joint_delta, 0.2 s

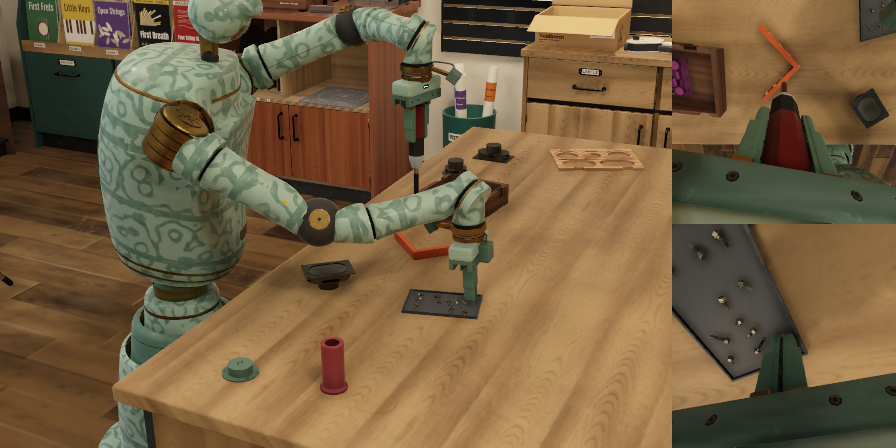R joints 69 8 -30 52 70 -122 78, 662 -201 16, 5 -2 -100, 32 95 0, 2. L joints 126 11 -99 75 150 -112 65, 544 30 276, 0 0 -100, -57 -82 0, 31. Torso joints 228. Base. Camera 631 -1896 855, -13 92 -38, 99 12 -3

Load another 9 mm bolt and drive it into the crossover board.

R504500505506508483510498 L501500500500502499501487
